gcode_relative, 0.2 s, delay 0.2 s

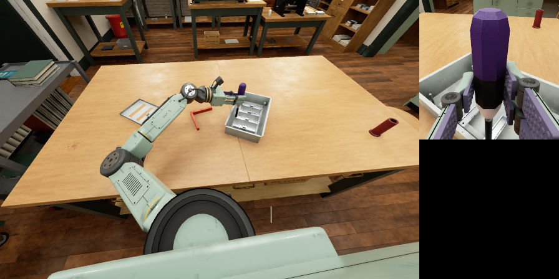R 759 -225 906, 11 -96 -26, -99 -12 0, 30. Base. Head -8 54. Camera 229 -10 1327, 58 -8 -81, -14 -99 0

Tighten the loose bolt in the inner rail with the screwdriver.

G91 G1 X-0.9 Y1.1 Z-1.0 A0.0 B0.0 C0.0 S0.0
